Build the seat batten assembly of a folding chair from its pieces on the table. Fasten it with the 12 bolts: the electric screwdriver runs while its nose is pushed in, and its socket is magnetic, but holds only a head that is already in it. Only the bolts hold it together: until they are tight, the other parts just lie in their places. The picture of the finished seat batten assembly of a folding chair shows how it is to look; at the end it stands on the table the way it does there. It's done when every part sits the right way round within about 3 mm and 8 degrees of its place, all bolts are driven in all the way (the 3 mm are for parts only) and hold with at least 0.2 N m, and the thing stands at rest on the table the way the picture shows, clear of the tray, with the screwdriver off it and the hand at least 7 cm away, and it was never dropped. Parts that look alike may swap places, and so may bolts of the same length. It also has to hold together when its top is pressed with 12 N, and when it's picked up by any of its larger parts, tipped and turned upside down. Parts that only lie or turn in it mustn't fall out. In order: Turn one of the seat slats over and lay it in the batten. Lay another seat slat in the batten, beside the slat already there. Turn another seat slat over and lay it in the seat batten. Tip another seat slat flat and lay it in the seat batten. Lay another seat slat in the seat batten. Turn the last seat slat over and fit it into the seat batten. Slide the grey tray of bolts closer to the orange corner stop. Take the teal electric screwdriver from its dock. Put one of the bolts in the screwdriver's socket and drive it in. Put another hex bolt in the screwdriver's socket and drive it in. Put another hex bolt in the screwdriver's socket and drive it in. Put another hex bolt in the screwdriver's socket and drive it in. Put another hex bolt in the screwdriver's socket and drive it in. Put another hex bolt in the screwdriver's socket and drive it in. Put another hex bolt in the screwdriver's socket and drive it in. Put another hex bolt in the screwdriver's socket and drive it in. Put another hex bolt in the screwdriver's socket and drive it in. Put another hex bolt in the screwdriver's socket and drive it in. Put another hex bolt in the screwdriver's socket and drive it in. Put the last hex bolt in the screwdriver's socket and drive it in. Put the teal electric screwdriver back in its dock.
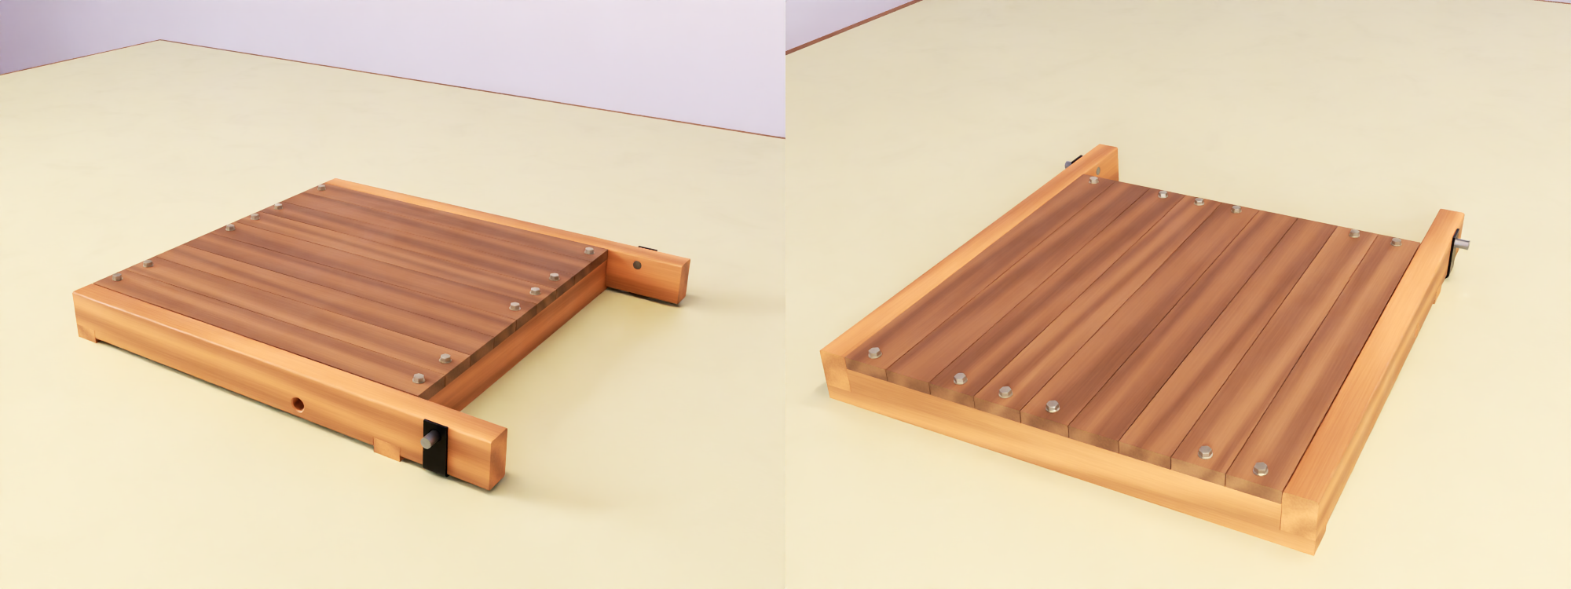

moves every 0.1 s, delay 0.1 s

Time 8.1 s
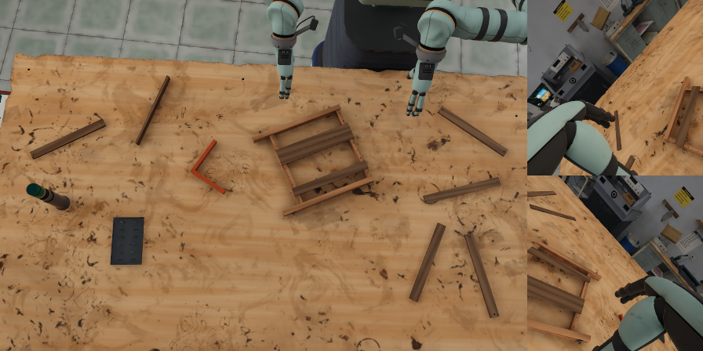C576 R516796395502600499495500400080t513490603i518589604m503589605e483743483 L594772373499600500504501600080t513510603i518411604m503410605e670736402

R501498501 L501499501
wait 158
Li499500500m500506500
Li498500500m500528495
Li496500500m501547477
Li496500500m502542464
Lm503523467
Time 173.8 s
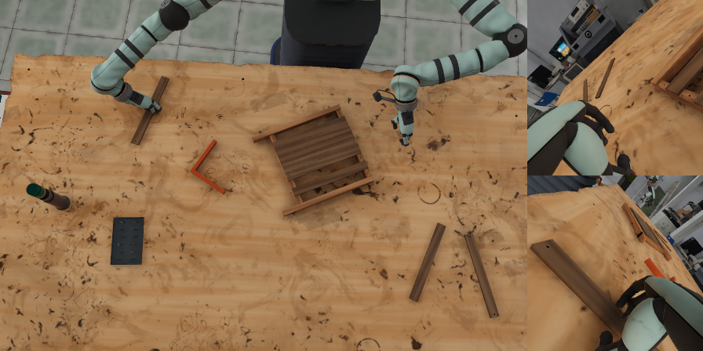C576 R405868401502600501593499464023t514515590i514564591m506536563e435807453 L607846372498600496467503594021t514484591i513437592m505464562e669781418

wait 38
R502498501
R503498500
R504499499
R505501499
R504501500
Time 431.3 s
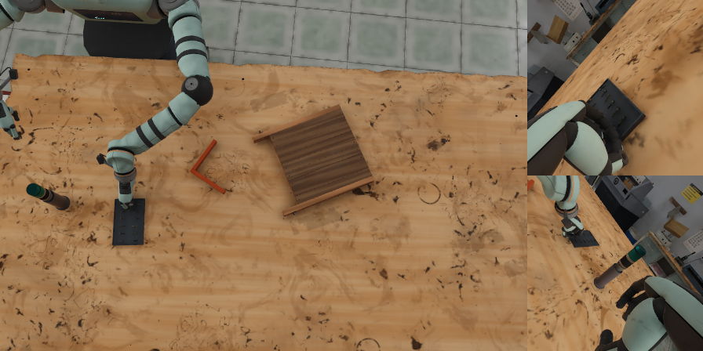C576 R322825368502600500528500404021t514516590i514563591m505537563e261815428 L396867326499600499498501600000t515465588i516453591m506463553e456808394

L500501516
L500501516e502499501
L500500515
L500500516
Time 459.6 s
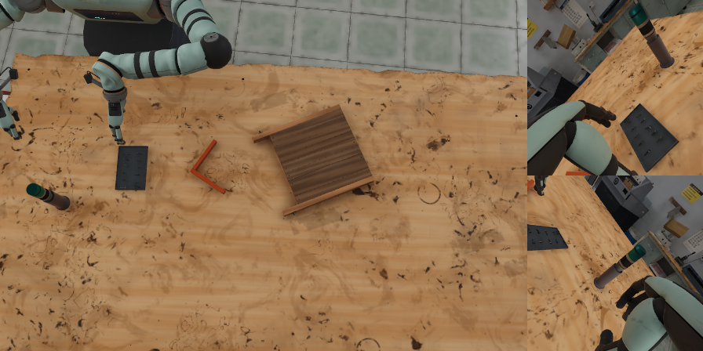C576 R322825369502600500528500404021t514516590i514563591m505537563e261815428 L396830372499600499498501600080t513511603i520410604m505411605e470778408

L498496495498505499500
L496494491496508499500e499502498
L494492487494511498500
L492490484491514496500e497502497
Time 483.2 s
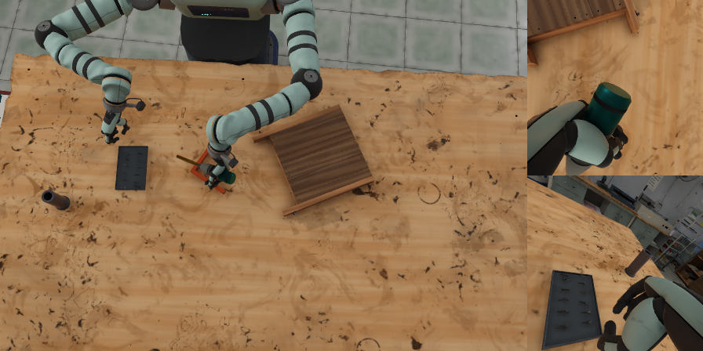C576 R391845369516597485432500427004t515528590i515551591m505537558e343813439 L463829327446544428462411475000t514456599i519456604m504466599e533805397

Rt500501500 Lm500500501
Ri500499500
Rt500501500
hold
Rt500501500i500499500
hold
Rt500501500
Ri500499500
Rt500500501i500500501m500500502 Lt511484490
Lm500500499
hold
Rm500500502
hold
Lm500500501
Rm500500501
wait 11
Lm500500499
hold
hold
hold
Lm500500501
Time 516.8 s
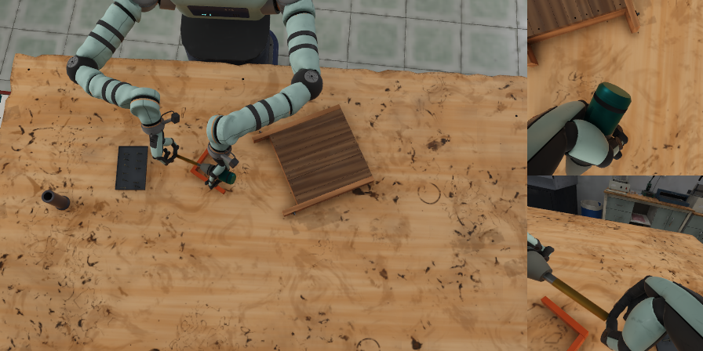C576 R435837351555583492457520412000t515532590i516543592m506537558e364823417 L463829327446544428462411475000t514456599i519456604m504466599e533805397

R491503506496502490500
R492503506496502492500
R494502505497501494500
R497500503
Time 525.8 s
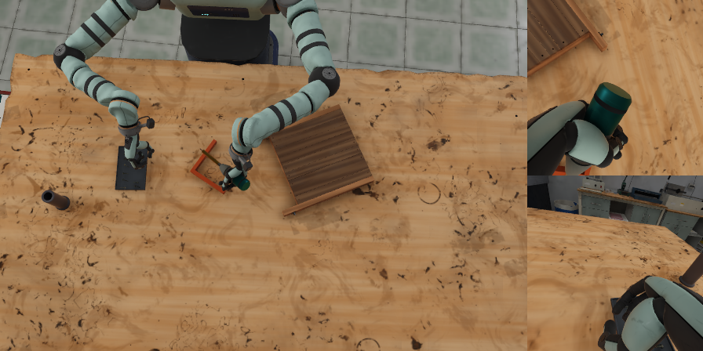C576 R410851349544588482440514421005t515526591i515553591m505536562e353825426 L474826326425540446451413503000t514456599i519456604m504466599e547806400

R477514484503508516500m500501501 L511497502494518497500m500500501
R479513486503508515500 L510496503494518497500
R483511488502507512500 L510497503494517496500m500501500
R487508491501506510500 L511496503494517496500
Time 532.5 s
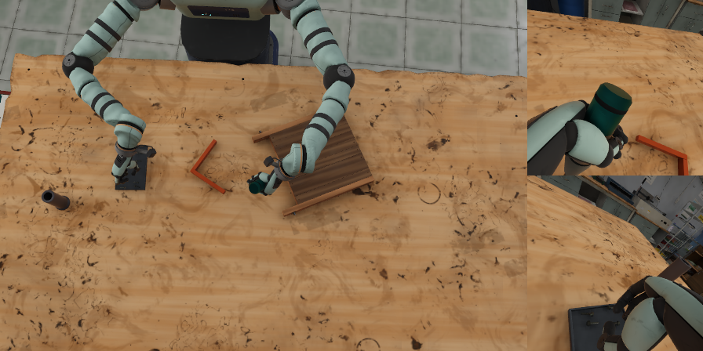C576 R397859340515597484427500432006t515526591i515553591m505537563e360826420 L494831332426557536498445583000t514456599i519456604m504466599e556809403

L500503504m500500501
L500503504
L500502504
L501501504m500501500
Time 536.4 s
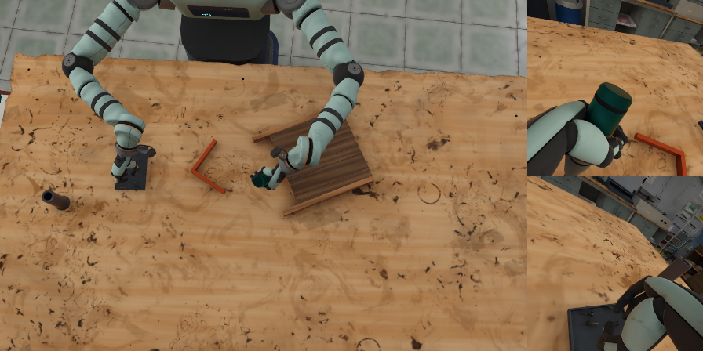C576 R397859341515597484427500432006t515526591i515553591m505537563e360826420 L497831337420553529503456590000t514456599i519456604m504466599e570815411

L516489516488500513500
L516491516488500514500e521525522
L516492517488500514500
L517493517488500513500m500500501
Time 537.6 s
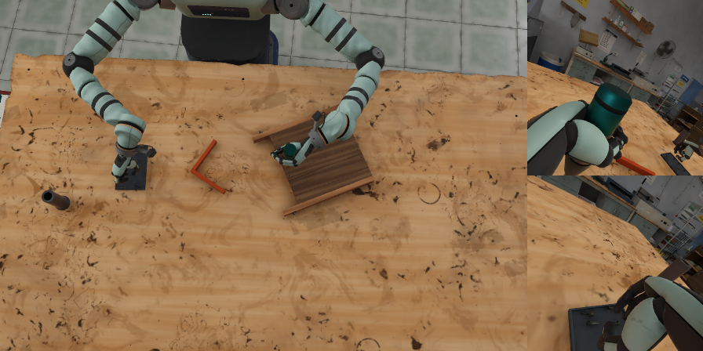C576 R397859340515598484427500432006t515526591i515553591m505537563e360826420 L511824350404525514513496599000t514456599i519456604m504466600e586834431

hold
Lm500501499
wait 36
R500499501
R502503499500501500500 L500500502
R504509496500502500500 L500502502
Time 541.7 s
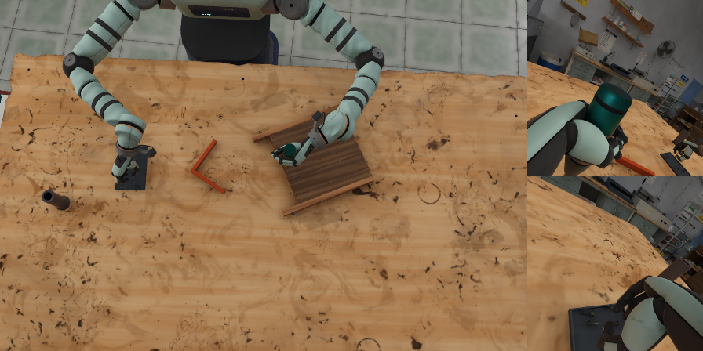C576 R397860340515598484426500432006t515526591i515553591m505537563e360826420 L511824350404525514513496599000t514456599i519456604m504466599e586834431

R505513495500503500500 L499504501
R505514495 L499505501
R503511497499501500500 L500504501
R501508500 L500503501
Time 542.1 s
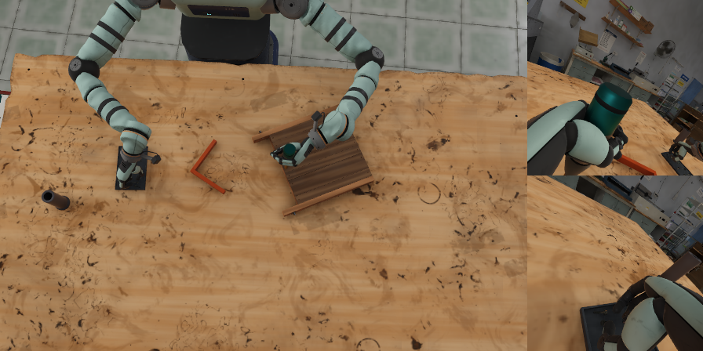C576 R399866338515597483424500435006t515526591i515553591m505537563e364829418 L510825350404526514513496599000t514456599i519456604m504466599e586834431

R500505501
hold
R500499501 L500502500
Rt500502500i500498500
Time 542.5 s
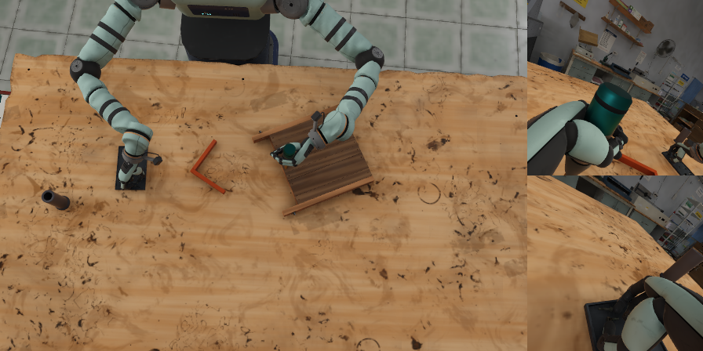C576 R399868338515597483424500435006t515526591i515553591m505537563e364830418 L510825350405526514513496599000t514456599i519456604m504466599e586834431

Rt500505500i501495500
L499502501
Ri501495500
Rt500502500i500495500 L500502501
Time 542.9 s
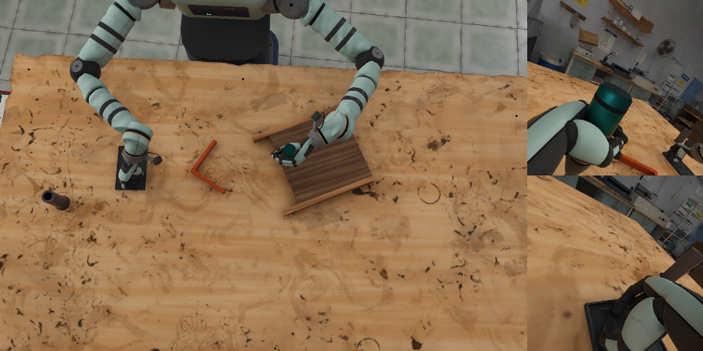C576 R399868338515597483424500435000t515531591i516548592m505537563e364830418 L510826350405526514513496599000t514456599i519456604m504466599e586834431

Rt500502500i500495500
Rt500503500i500495500
R500499500t500504500
Rt500500499i500499500 L499502501
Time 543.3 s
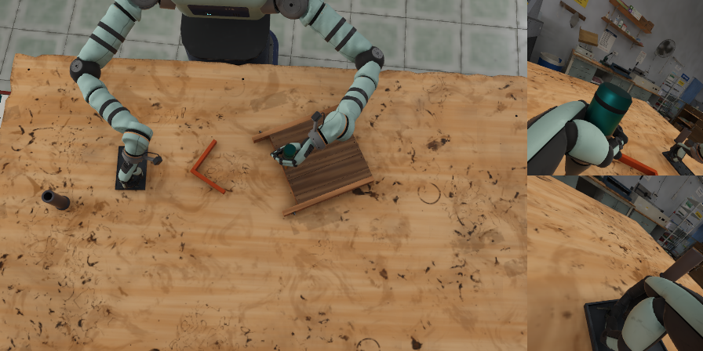C576 R399868338515597483424500435000t515532591i516544592m505537563e364830418 L511826350405526514513496599000t514456599i519456604m504466599e586834431

Rt500501498i500498498m500500499 L499503500
Rm500500497
Rt500502499
R500498501t500502500m500500497 L500503501
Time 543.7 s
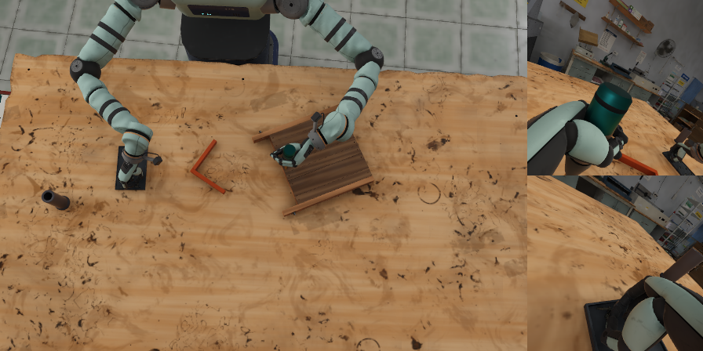C576 R399868338515597483424500435000t515532590i516543591m506537560e364831418 L510826350405526514513496599000t514456599i519456604m504466599e586835431

hold
R500498500 L500503501
R500497500
R501496501 L500504501
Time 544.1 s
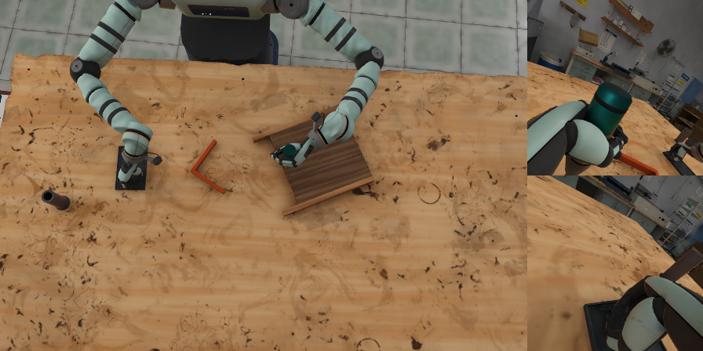C576 R399868338515597483424500435000t515533590i516543592m506537559e364830418 L510826350405527514513496599000t514457599i519456604m504466599e586835431

R500495501
R500495500
L499504501
R500498501
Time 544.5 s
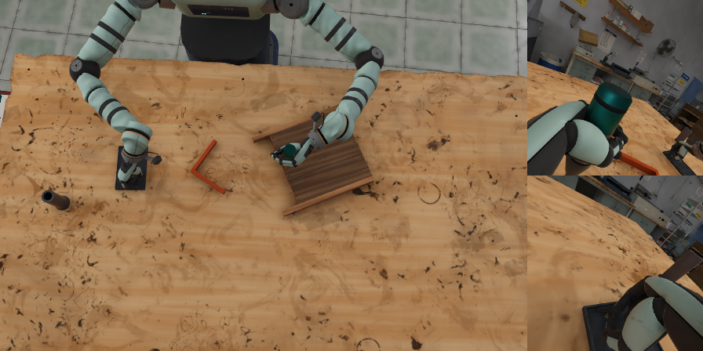C576 R399867338515597483424500435000t515533590i516543592m506537558e364830418 L510826350405527514513497599000t515457599i519456604m504466599e586835431

hold
L500504501
L500504500
Ri500497499
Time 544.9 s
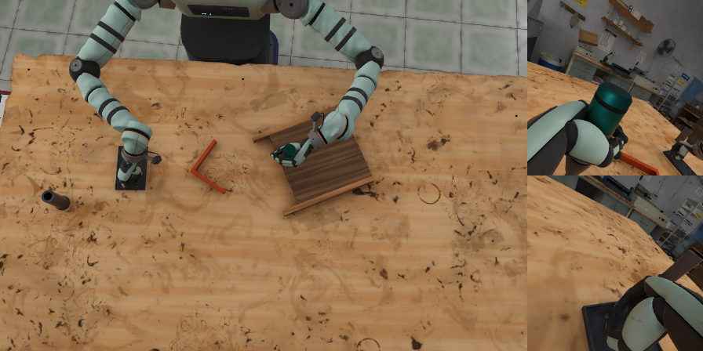C576 R399866338515597483424500435000t515533590i516543592m506537558e364830418 L511826350405527514513497599000t515457599i519456604m504466599e586835431

hold
L500504501
hold
hold
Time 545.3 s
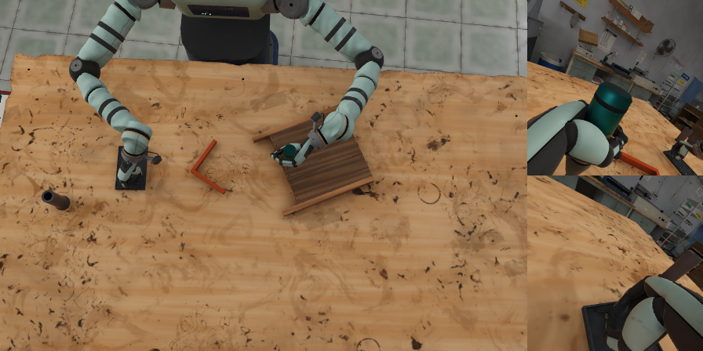C576 R399866338515597483424500435000t515532591i516543592m506537558e364830418 L511827350405527514513497599000t515457599i519456604m504466599e586835431

L499504501
hold
hold
L500504501
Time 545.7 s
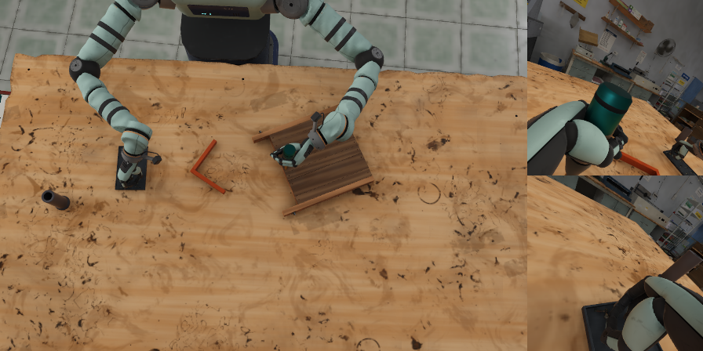C576 R399866338515597483424500435000t515532591i516543592m506537558e364830418 L510827350405527514513497599000t515457599i519456604m504466599e586835431

hold
L500504501t511484490i496518490
L500504500
Li496519490
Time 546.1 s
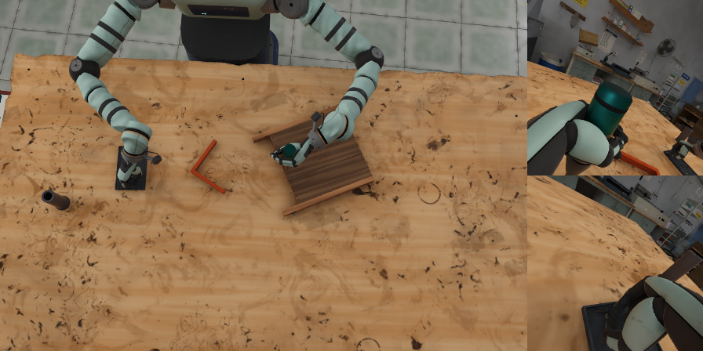C576 R399866338515597483424500435000t515532591i516543592m506537558e364830418 L511827350405527513513497599000t515457599i520456604m504466599e586835431

hold
hold
L500505501
hold
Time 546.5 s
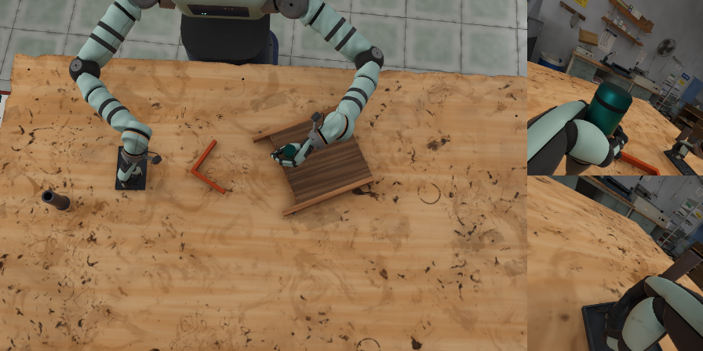C576 R399866338515597483424500435000t515532591i516543592m506537558e364830418 L511827350405527514513497599000t515457599i520455604m504466599e586835431

hold
hold
hold
hold
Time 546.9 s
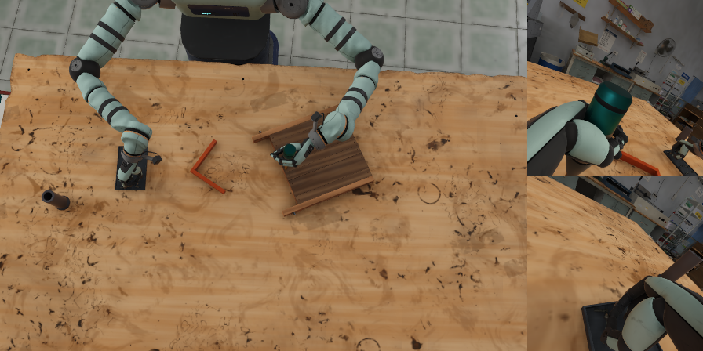C576 R399866338515597483424500435000t515532591i516543592m506537558e364830418 L511827350405527514513497599000t515457599i520455604m504466599e586835431

Lm500499500
hold
hold
Lt511485491i496519490m500501500
hold
hold
Rt501502499
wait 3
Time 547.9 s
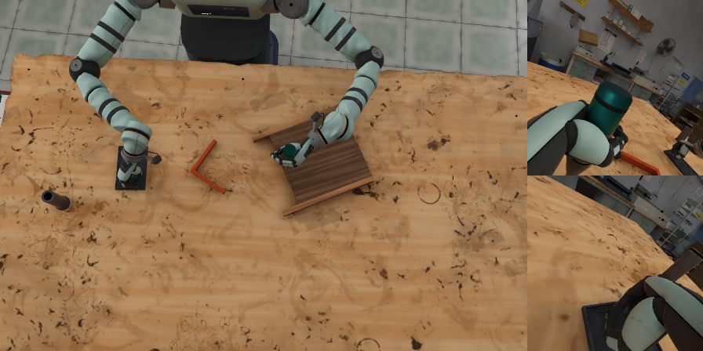C576 R399866338515597483424500435000t515532591i516543592m506537558e364830418 L511827350405527514513497599000t515457599i520455604m504466599e586835431

hold
hold
hold
hold
hold
Lt510485491
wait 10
Rt500502499
hold
hold
hold
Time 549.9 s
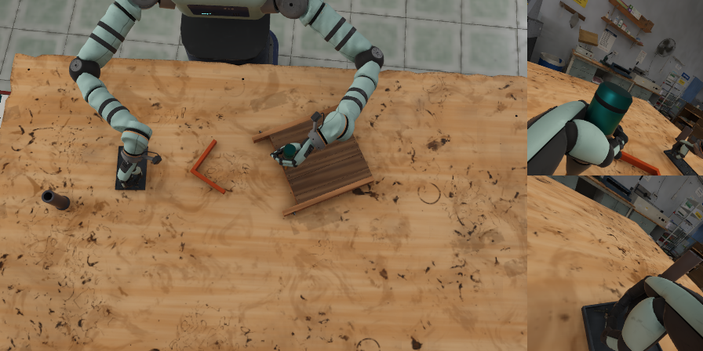C576 R399866338515597483424500435000t515532591i516543592m506537558e364830418 L511827350405527514513497599000t515457599i520455604m504466599e586835431

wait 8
Ri501497498
hold
hold
hold
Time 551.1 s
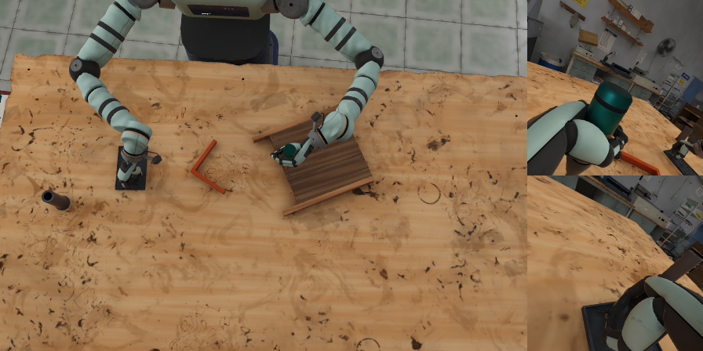C576 R399866338515597483424500435000t515532591i516543592m506537558e364830418 L511827350405527514513497599000t515457599i520455604m504466599e586835431

L499504500
R501498500 L499502500
R500496500 L498499499502500501500
R500490500 L494499495505500497500
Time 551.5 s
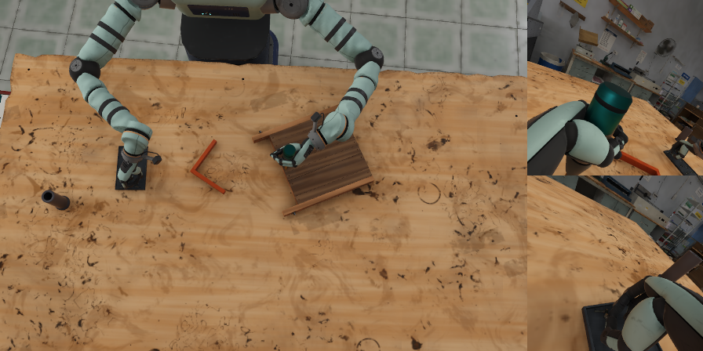C576 R399865338514597483424500435000t515532591i517543592m506537558e364830418 L510827350405528514513494599000t515457599i520455604m504466599e586834431

R501485501 L490500491509500493500
R502481504500499498500 L488502488512500490500
R503478506499498497500 L486504486513500488500
R505479509497495494500 L485506486514499488500t510485491
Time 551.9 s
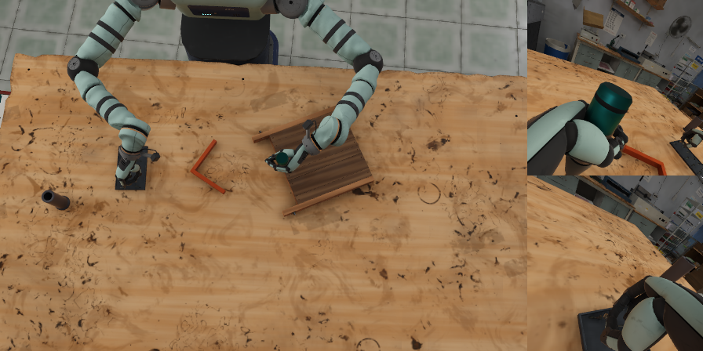C576 R400858339517597482425501434000t515532591i517543592m506537558e362826418 L505828345410538520512478597000t515457599i520455604m504466599e581825422

R508481512496493491500 L486508487514499488500
R511484515496492489500 L486509488513500487500
R513487518495490488500 L487510488512500487500
R514489520495489487500i500498498 L490508490510499489500
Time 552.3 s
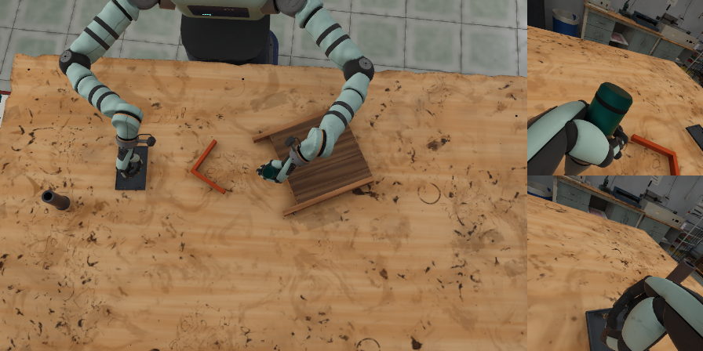C576 R405851345534591478435506424000t515532591i517543592m506537558e355825424 L499832338418550529506456590000t515457599i520455604m504466599e570817411

R515489520495489487500 L493504493508499492500
R516489519495489487500 L496497496504499495500
R515489519495490487500 L497490499501499498500
R513490517495491488500 L496484500502495501500
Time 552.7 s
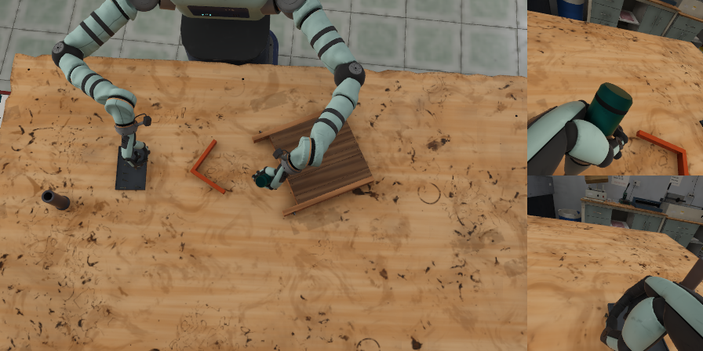C576 R413847353554581478449511414000t515532590i516543591m506537558e349827432 L497832336422554532501449586000t515457599i519456604m504466599e565813407

R510492514496492490500 L494480500504491502500
R507494510497494493500 L494477500505487502500
R504496506498496495500 L494476500506484503500
R502497503 L494475500506484504500
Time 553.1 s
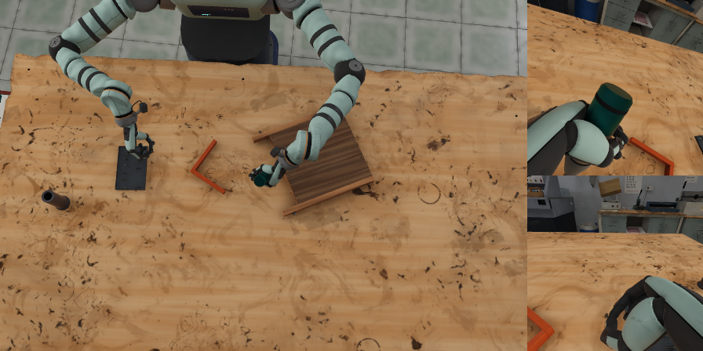C576 R416844357565573480459512410000t515533590i516543591m506537558e346829436 L494823335415548521487442580000t515457599i519456604m504466599e565809408

L494476500506484504500
L493476500507484503500
L493476500507484503500
L492475501507483503500
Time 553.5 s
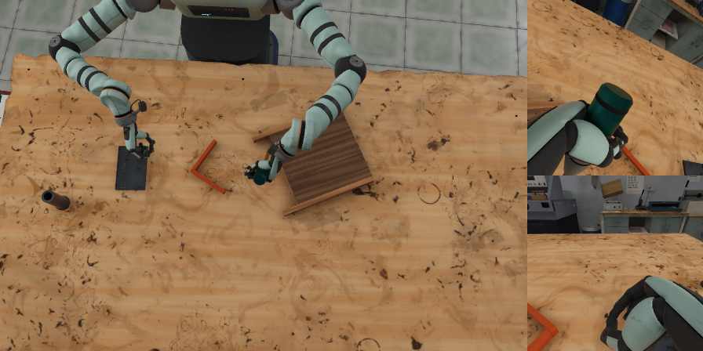C576 R417844357565573480459512409000t515533590i516543591m506537558e346829437 L491813334409542503472433569000t514457599i519456604m504466599e564804407

L492476501507483503500
L490479501507484504500
L487482500507484504500
L482489499507484503500
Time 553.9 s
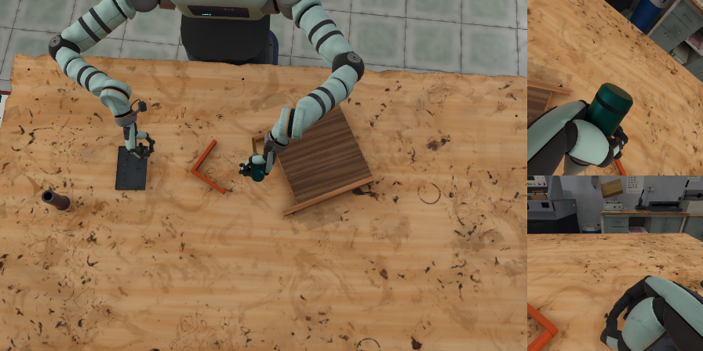C576 R417844357565573480459512409000t515533590i516543591m506537558e346829437 L486804333408537484461424552000t514457599i519456604m504466599e560798406

L479495499507484503500
L477498498507483503500
L477500498507483503500
L481505499507484503500
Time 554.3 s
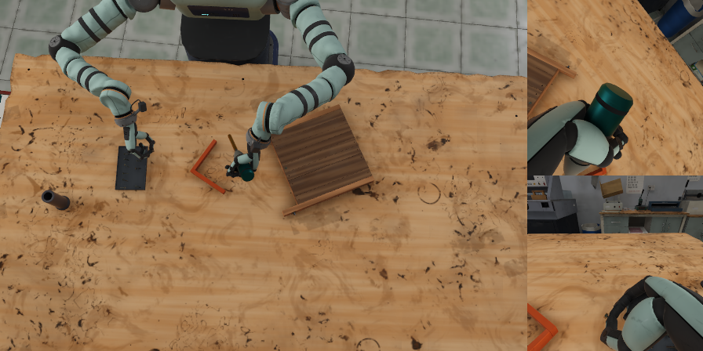C576 R416844357565573480459512409000t515533590i516543591m506537558e346829436 L475804330414535463454416529000t514457599i519456604m504466599e552796403

L485512500507484504500
L489517500507483504500
L492520500507483503500
L492520501508484503500
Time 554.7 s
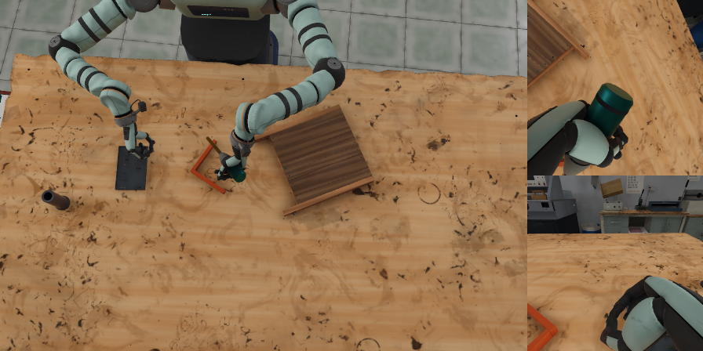C576 R416844357565573480459512409000t515533590i516543591m506537558e346829436 L471811329422534448454412511000t514457599i519456604m504466599e546798400

L492520501508484503500
L491520501507483503500
L491521501507483504500
L491522500507484504500
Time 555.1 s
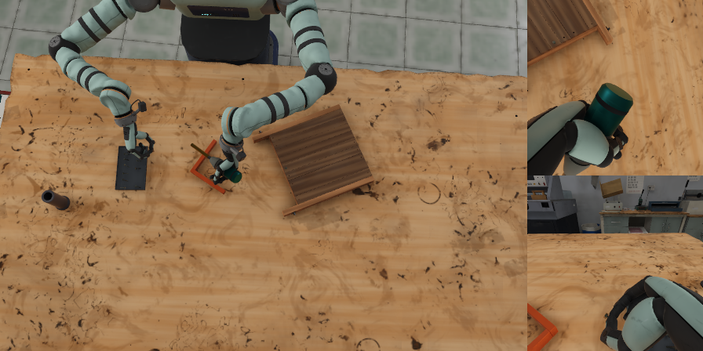C576 R416844357565573480459512409000t515533590i516543591m506537558e346829436 L467821328435537433459409489000t514457599i519456604m504466599e541801398

L491521499507484503500
L493516500507486503500
L495511501505490502500
L498505502
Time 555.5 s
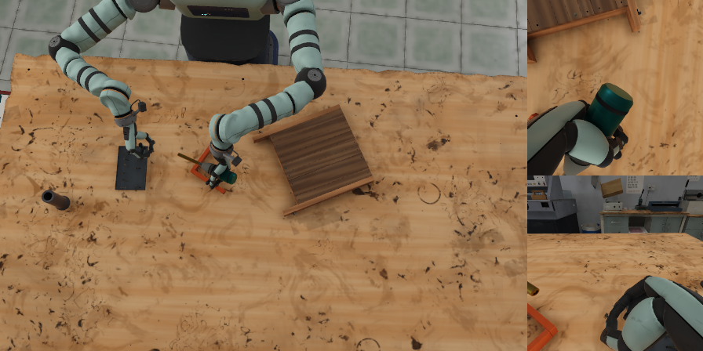C576 R416844357566573480459512409000t515533590i516543591m506537558e346829436 L464830327448541425467409473000t514457599i519456604m504466599e534804397

L500500502501498500500
hold
hold
hold
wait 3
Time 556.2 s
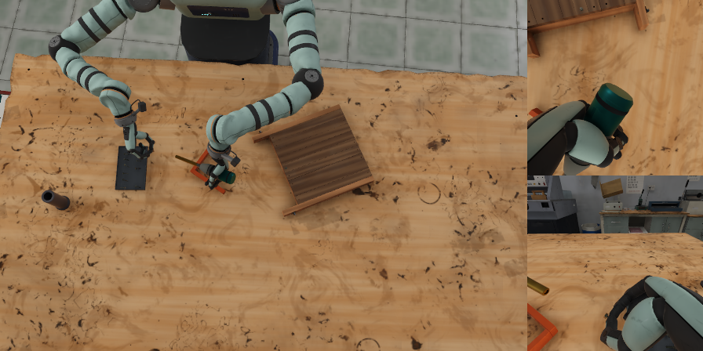C576 R416844357566573480459512409000t515533590i516543591m506537558e346829437 L463830327450541424467410472000t514457599i519456604m504466599e533804397

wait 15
Lm500501499
hold
hold
Lm500499501
hold
hold
hold
Lm500501499
hold
hold
hold
hold
hold
hold
Lm500500501
hold
hold
Lm500501499
hold
hold
Lm500499500
R502498501499501500500
R505497501497501502500
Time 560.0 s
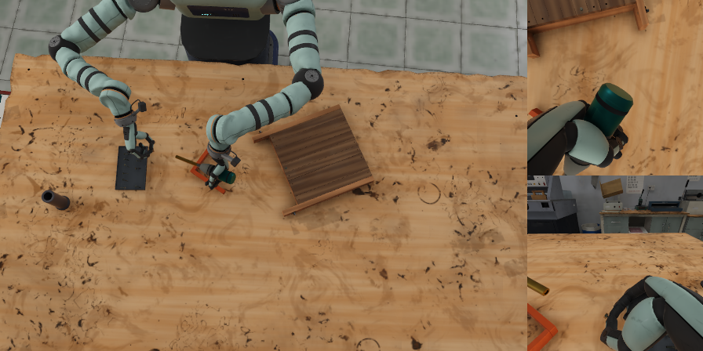C576 R416844357566573480459512410000t515533590i516543591m506537558e346829436 L463830327450541424467410472000t515457599i519456604m504465599e533804397

R509496500493502504500 Lm500501500
R514495498489504505500
R518494497487505506500
R519493497486506506500
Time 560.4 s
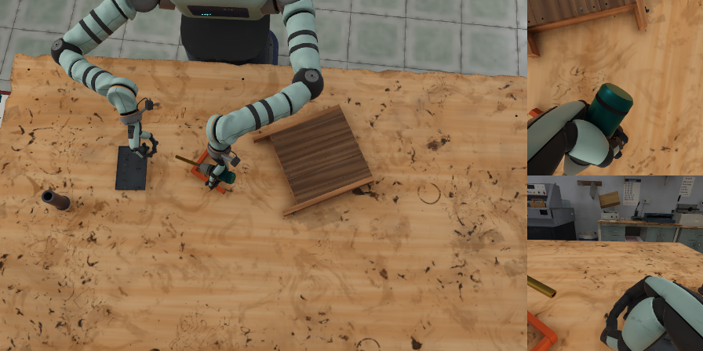C576 R421843355560574468455498411000t515533590i516543591m506537558e350833433 L463830327450541424467410472000t515457599i519456604m504466599e533804397

R519493497485506506500
R518493498485505507500
R516493499487505506500t500501500
R512495499491504504500
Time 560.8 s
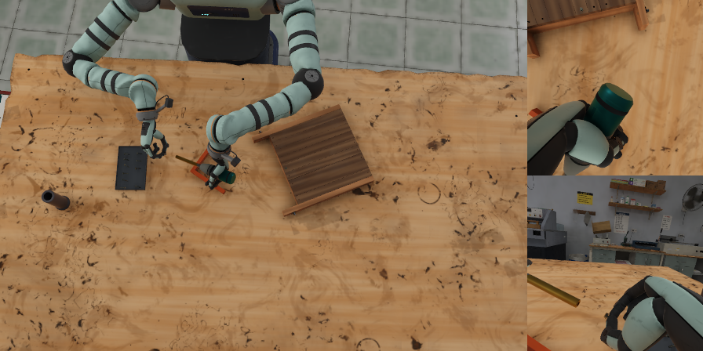C576 R428841353549570448449474418000t515533590i516543591m506537558e357839427 L463830327450541424467410472000t515457599i519456604m504466599e533804397

R508496500494502502500
hold
hold
hold
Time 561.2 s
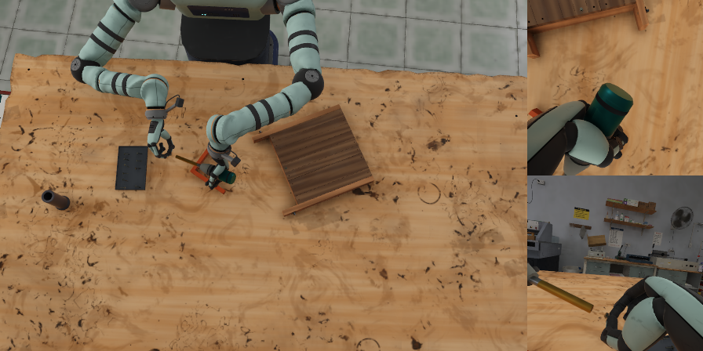C576 R430840352545567441447467422000t515533590i516543591m506537558e360841426 L463830327450541424467410472000t515457599i519456604m504466599e533804397

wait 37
R501498501500500501500
R505497500501501503500
R508495499502502504500
R509495498503502504500
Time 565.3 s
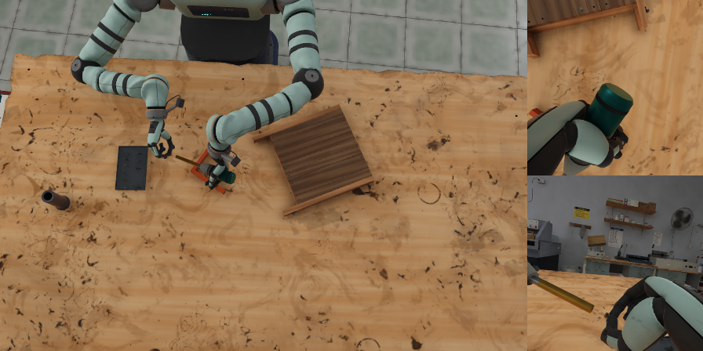C576 R431840351543569442448467422000t515533590i516543591m506537558e362841423 L463830327450541424467410472000t515457599i519456604m504466599e533804397

R508495498502501504500
R506495500
R503496501
R502498501
